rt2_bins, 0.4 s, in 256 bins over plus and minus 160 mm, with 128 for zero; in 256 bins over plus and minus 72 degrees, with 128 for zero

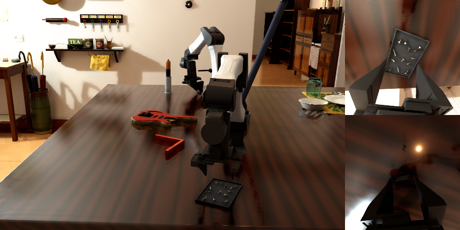R 172 -595 783, -11 -6 -99, -51 86 0, 54. L 161 688 818, 0 -1 -100, -96 26 0, 75. Camera 263 1599 1262, 4 -96 -28, -100 -4 1

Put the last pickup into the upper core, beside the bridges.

0 129 127 126 128 128 128 70 128 128 128 128 128 128 0
